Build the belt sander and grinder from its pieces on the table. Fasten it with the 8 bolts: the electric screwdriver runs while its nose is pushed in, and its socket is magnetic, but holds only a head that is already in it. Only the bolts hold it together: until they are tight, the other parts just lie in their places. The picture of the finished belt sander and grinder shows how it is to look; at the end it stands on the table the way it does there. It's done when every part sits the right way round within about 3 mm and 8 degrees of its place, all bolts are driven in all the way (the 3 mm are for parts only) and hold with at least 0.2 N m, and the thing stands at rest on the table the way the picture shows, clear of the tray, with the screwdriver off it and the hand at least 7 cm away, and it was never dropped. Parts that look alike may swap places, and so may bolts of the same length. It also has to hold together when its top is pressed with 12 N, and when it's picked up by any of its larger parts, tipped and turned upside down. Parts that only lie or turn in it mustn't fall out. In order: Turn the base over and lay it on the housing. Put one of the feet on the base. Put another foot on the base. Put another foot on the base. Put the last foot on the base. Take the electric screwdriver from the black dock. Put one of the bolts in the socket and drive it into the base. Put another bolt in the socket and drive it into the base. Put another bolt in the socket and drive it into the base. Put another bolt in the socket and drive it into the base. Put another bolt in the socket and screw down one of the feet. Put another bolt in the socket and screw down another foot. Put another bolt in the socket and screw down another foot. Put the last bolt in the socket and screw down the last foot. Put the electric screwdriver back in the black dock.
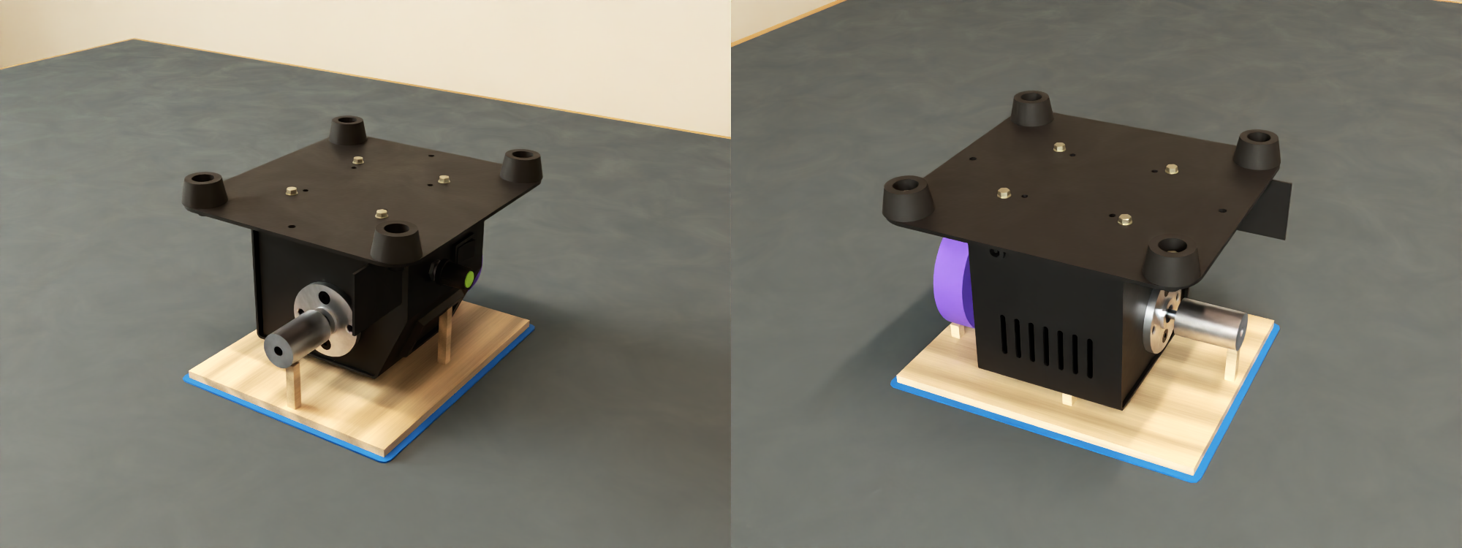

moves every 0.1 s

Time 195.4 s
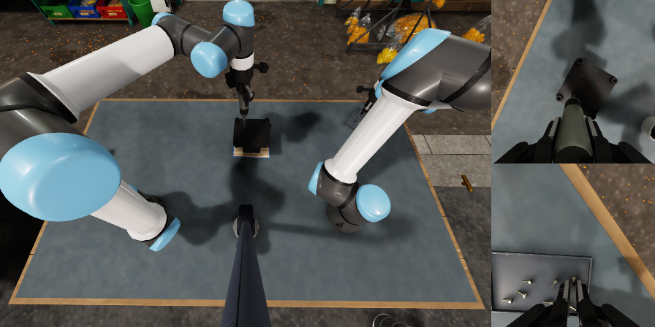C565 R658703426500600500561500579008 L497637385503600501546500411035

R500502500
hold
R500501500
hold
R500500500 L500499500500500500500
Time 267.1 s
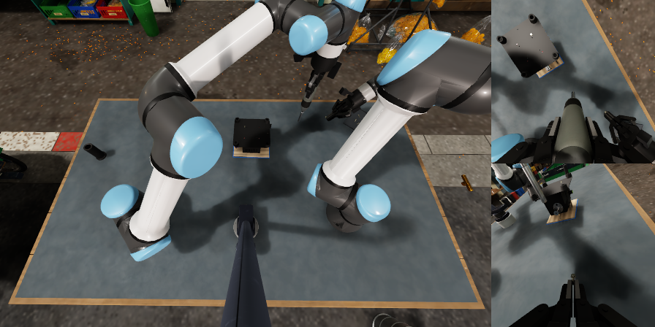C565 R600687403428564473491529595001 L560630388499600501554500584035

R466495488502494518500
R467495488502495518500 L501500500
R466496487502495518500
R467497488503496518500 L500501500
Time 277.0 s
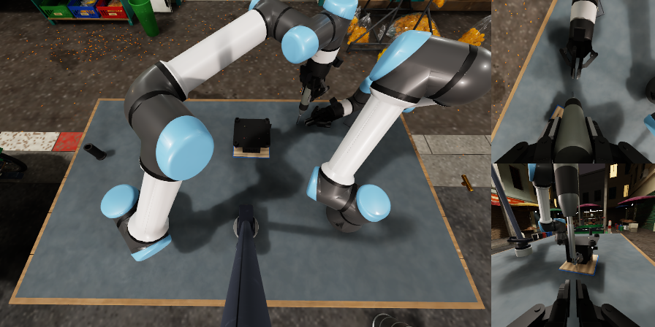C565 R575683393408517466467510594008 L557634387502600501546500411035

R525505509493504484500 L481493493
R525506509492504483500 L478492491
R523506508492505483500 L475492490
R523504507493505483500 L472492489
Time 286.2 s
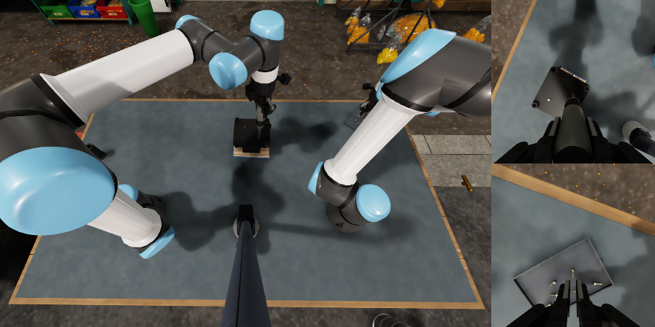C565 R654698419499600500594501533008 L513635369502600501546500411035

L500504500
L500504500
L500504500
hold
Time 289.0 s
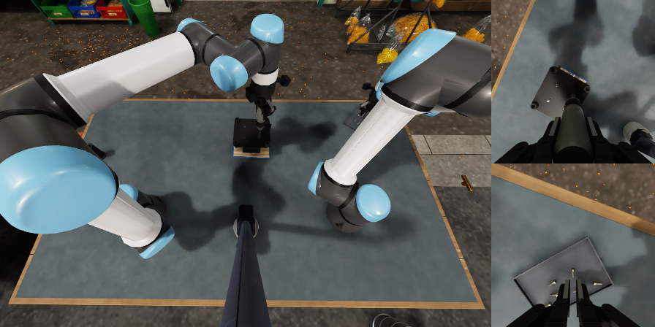C565 R654698419499600500594501533008 L513637369502600501546500411035

hold
hold
hold
L499504500
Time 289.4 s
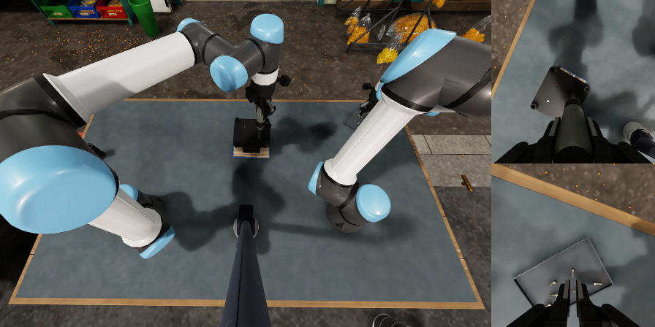C565 R654698419499600500594501533008 L513637369502600501546500411035

hold
hold
hold
hold
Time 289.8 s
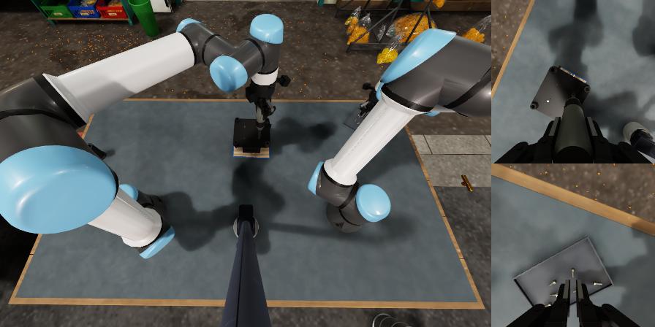C565 R654698419499600500594501533008 L513637369503600501546500411035

hold
L500503500
hold
hold
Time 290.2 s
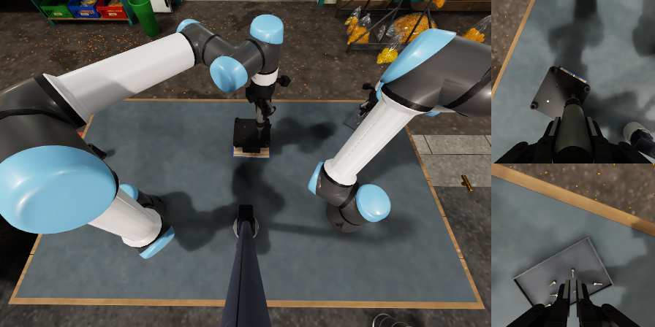C565 R654698419499600500594501533008 L513637369503600501546500411035

hold
L500504500
hold
hold
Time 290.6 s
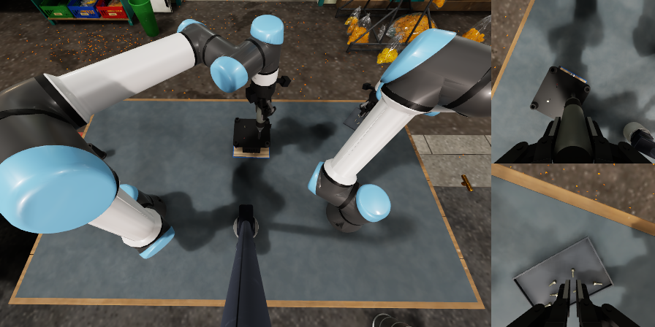C565 R654698419499600500594501533008 L513637369502600501546500411035

hold
hold
hold
hold
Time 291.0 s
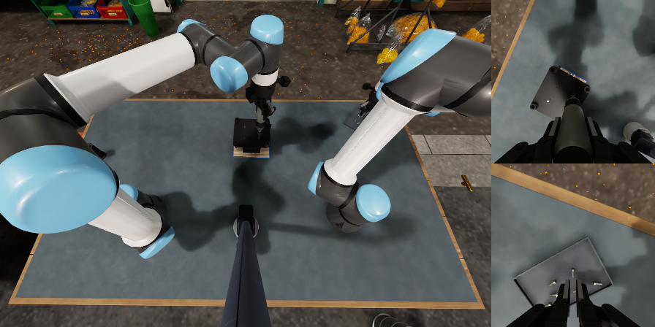C565 R654698419499600500594501533008 L513637369502600501546500411035

hold
hold
hold
hold
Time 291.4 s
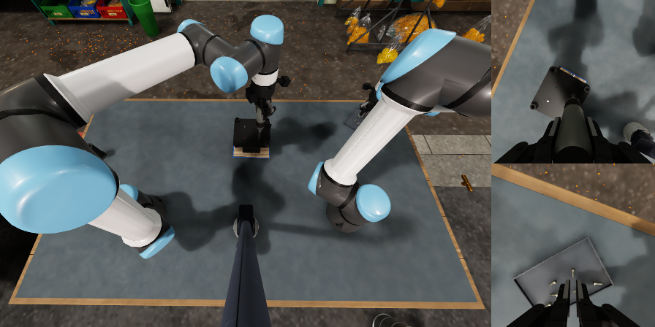C565 R654698419499600500594501533008 L513637369502600501546500411035

L499504500
hold
hold
hold
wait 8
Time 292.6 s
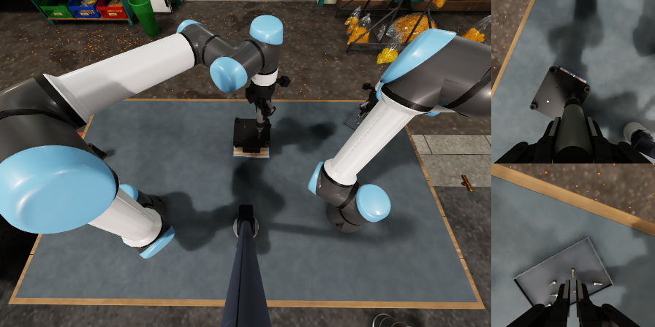C565 R654698419499600500594501533008 L513637369503600501546500411035

hold
hold
hold
hold
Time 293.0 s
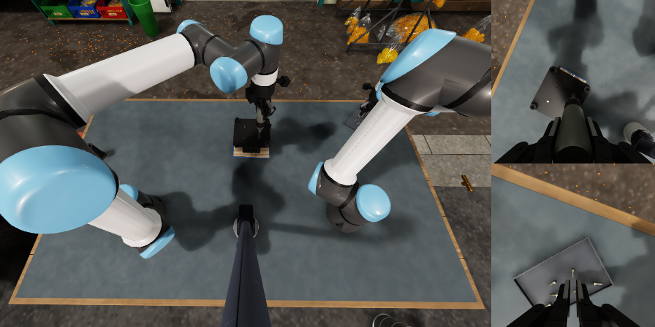C565 R654698419499600500594501533008 L513637369503600501546500411035

hold
hold
hold
hold
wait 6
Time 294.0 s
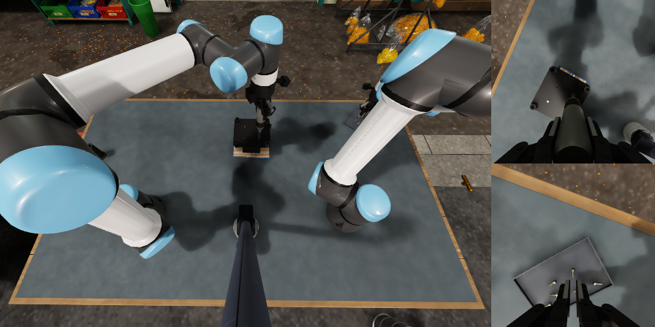C565 R654698419499600500594501533008 L513637369503600501546500411035

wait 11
R500501500
R500503500
R500505500
R500505500
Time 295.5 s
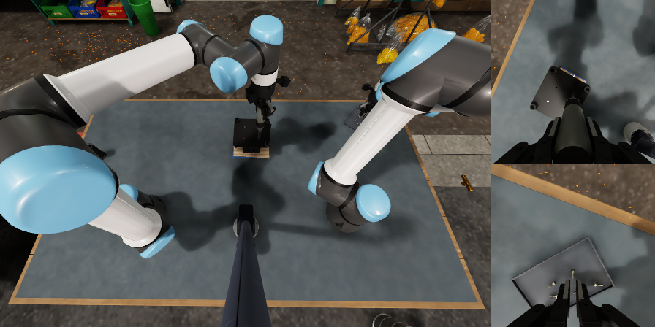C565 R654699419499600500594501533008 L513637369503600501546500411035

R500505500
R500505501
R500505501
R500505501
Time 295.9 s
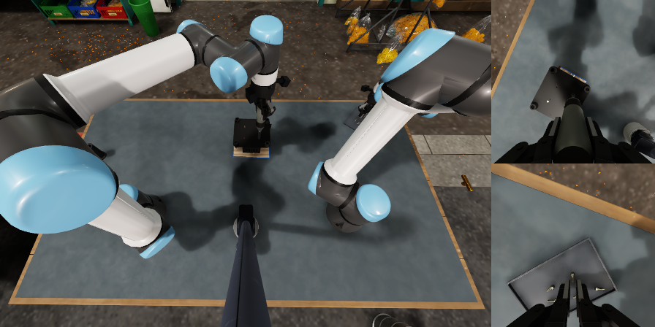C565 R654702420499600500594501533008 L513637369503600501546500411035

R500504500
R500503500
hold
R499501500
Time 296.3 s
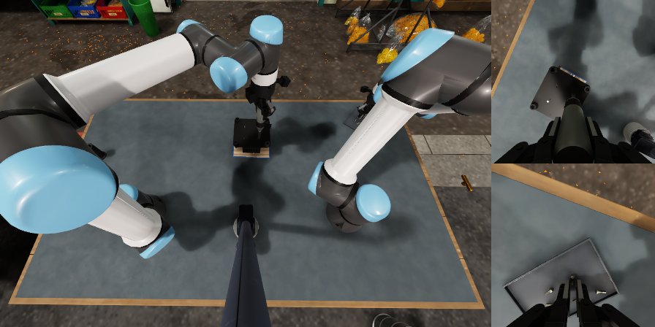C565 R654703420499600500594501533008 L513637369503600501546500411035

R499501500
hold
R500501500
R500501500
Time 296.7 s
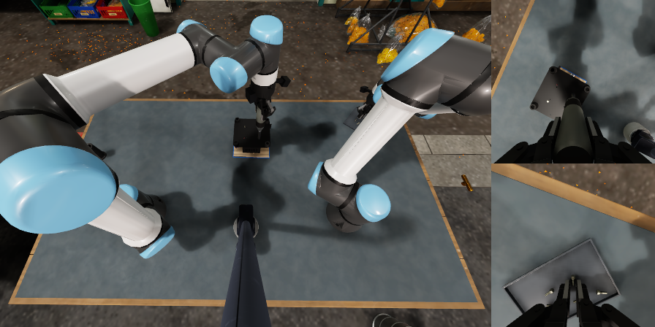C565 R654703420500600500594501533008 L513637369503600501546500411035

R500502499
R500502499
hold
R500500500 L500499500500500500500
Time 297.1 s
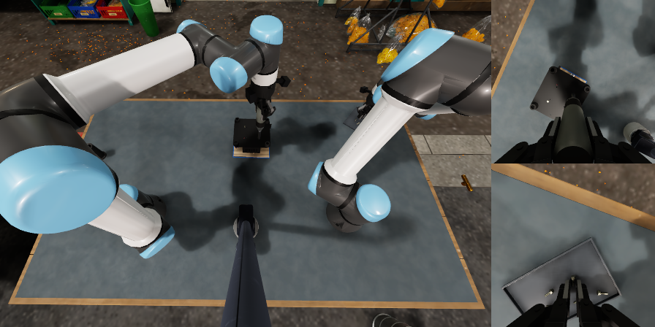C565 R654704420500600500594501533008 L513637369503600501546500411035

hold
hold
hold
hold
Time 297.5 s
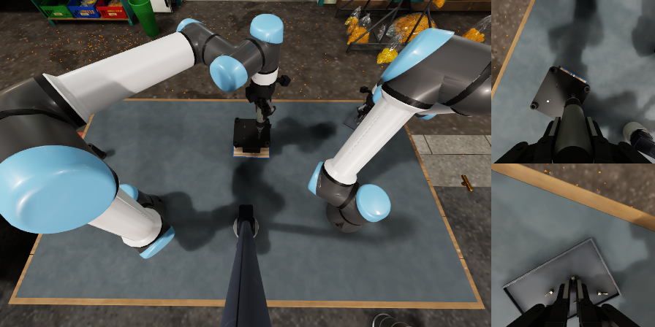C565 R654704420499600500594501533008 L513637369503600501546500411035

hold
hold
R500500500500500500492 L500500500
L500498500
L500495500
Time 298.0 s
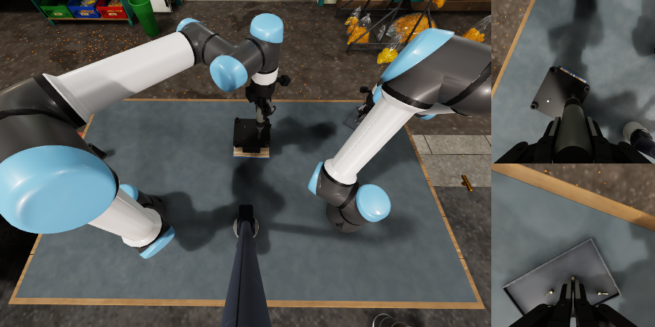C565 R654704420500600500594501533002 L513637369503600501546500411035

L500492500
L500490500
L500492500
L500495500
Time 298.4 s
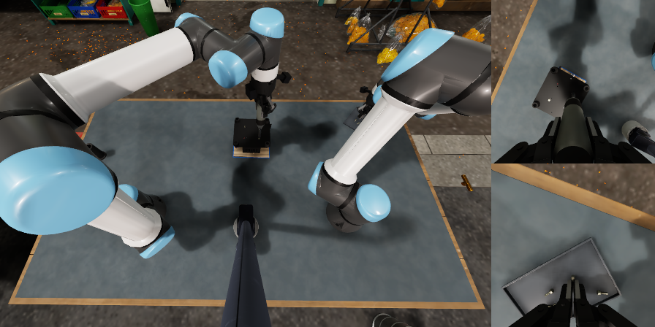C565 R654704420499600500594501533002 L513634369503600501546500411035

L500497500
hold
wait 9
R500498500 L500497500
R500491500 L500490500
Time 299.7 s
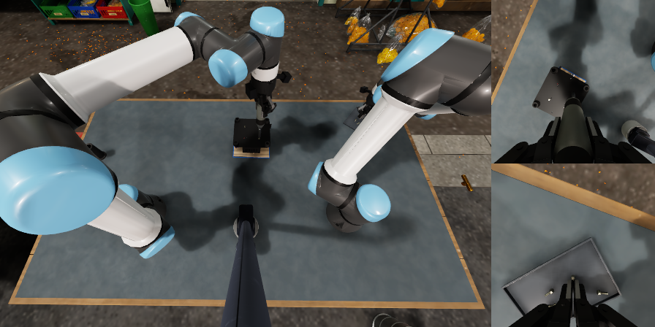C565 R654704420499600500594501533002 L513633369503600501546500411035

R498484500 L502484500500499500500
R491479498500496504500 L505481502500494500500
R483480495499491508500 L508484504500489500500
R477486492498488511500 L511490505500485500500
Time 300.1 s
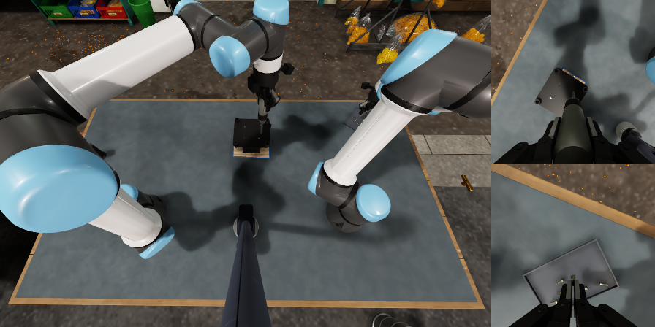C565 R650696419494600499592505539002 L515626370503600501554500416035

R473493490498487513500 L513496506500483500500
R472496490498487514500 L513500507499483500500
R472496490498487514500 L513500507500483500500
R471497490499486514500 L513501506500483500500
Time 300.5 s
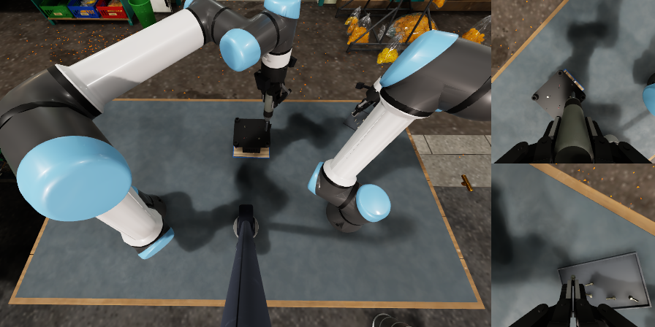C565 R639693414477597494580523555002 L521626372502600501573500432035

R471497489499486514500 L514501505500483499500
R471497490499487514500 L514501505500483499500
R471497490500487515500 L514501505500483500500
R471497491501487515500 L513500505500483500500
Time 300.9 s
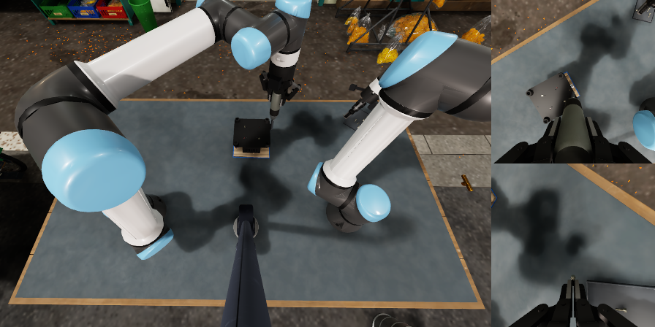C565 R626692410460591487562537570002 L527627375501600501588499453035

R472497491501488515500 L512500505500483500500
R472496491502488515500 L512500505500483499500
R472496491503488516500 L513501506500483499500
R472496491503489516500 L514501506500483500500
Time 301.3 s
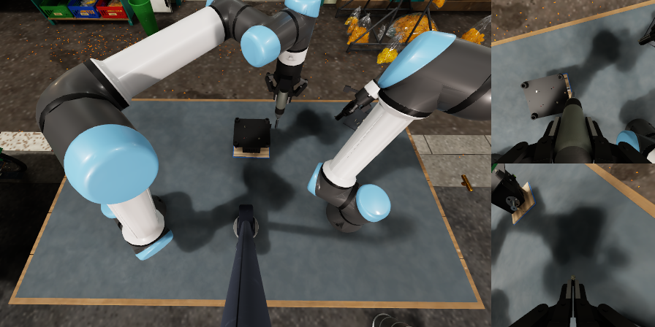C565 R614690406444581482539545580002 L532627377502600501597499478035

R471496490503489516500 L514501506500483500500
R472495490504489516500 L513501505500482500500
R472495491504490516500 L513501505500482500500
R472496492505491517500 L513501506500483500500
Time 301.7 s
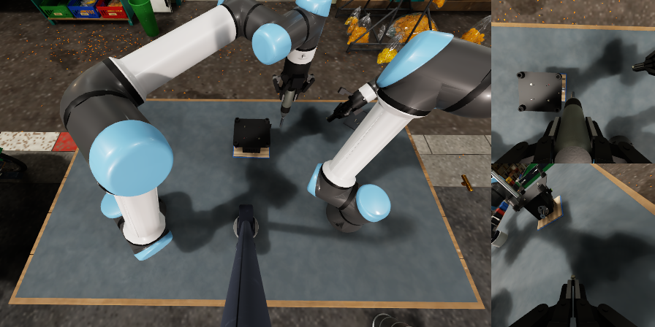C565 R603688402432570477518547587002 L537628379501600501600499501035

R472497492505491516500 L514501506500483500500
R472497491506492516500 L514500505500483500500
R472496491506492517500 L514501505500483500500
R473496492506493517500 L514500506500483499500
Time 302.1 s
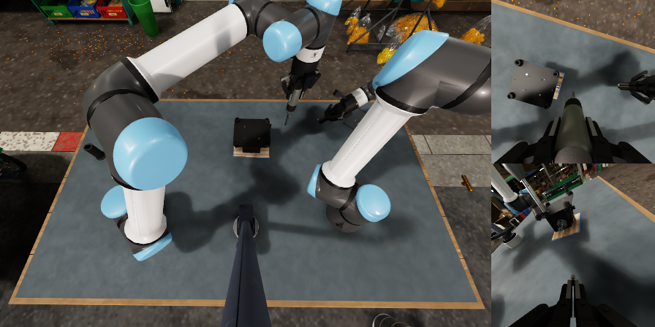C565 R589686398420552472493539592002 L544628382500600501595500530035

R473497491506493517500 L513501506500483499500
R473496490507494517500 L513499505500483500500
R473495490508495517500 L513499505500483500500
R473495491508496517500 L514500505500483500500
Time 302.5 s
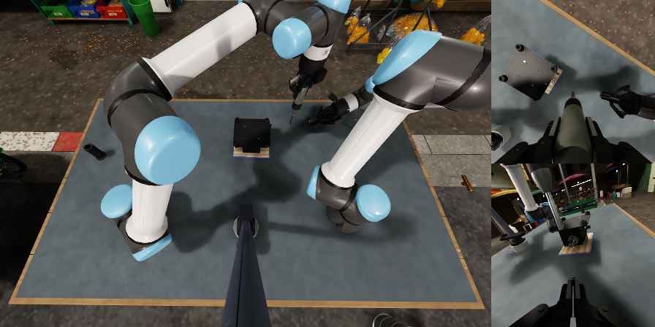C565 R577684394412535469477525594002 L550629384500600501584500554035

R474495491507496517500 L513500505500483500500
R474496490507495518500 L514500506500482500500
R475496491507495517500 L513500506500483500500
R479497493506496514500 L512501505500484500500
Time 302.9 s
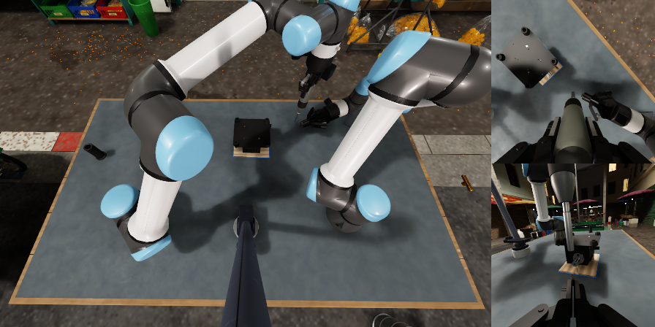C565 R566682390408516465466508594002 L556629386499600500567500574035

R485497495504498510500 L511502504501485500500
R491499497502499506500 L508504504500489500500
L504506503500494500500
L501504501
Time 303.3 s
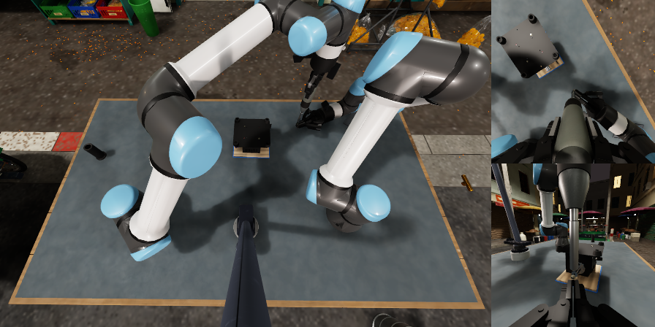C565 R562681389407508464463500593002 L559631388499600500554500584035

R501499500
hold
hold
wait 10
L500500500
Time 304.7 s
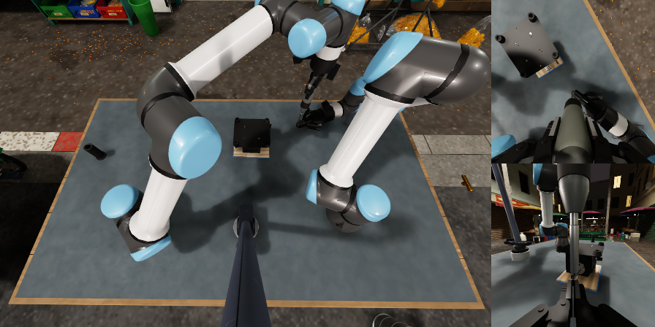C565 R562681389407508464463501593002 L559632388499600501554500584035

L501502500
L501504500
L500504500
L500503501
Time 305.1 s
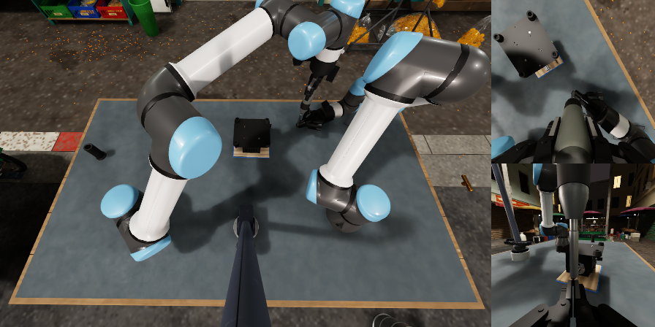C565 R562681389407509464463501593002 L560634388499600500554500584035

L502501501
L502501501
L500501501
L498501501
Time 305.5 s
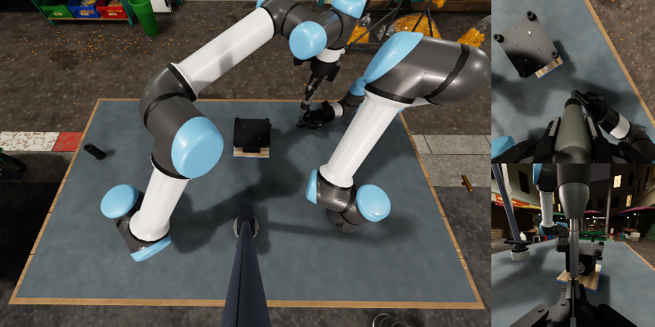C565 R562681389407509464464501593002 L560634388499600500554501584035

L497500500
L498500498
L499501497
L500501497
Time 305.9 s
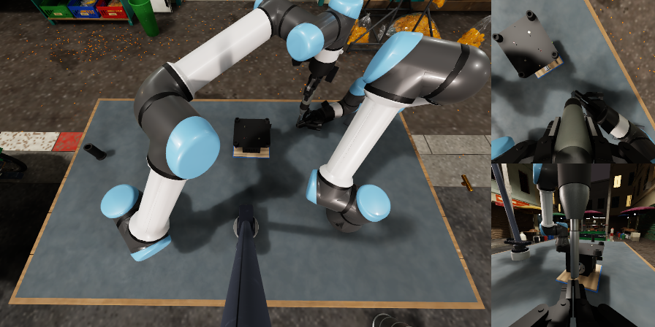C565 R562681389407509464463501593002 L559634388500600501554499584035

L502500498
L503500499
L503501502
L502500503
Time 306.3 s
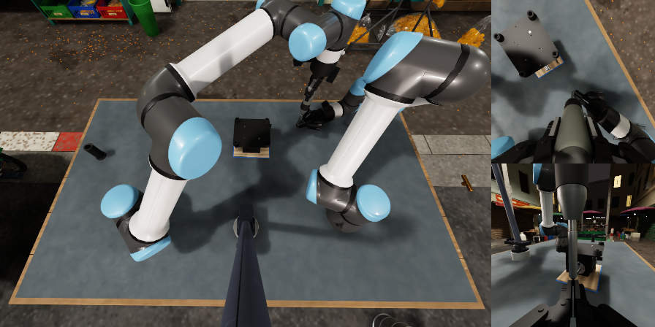C565 R562681389407509464463501593002 L560634388498600501554500584035

L500500503
L498499502
L498499501
L499500500
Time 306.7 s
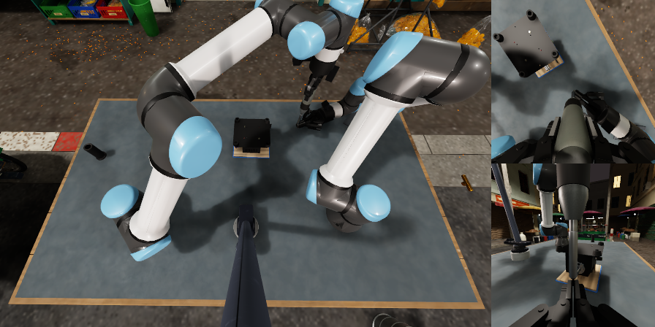C565 R562681389407509464464501593002 L559634388499600500554501584035

L501499500
L501499500501507500500
L502499499501525500500
L501499499501540500500
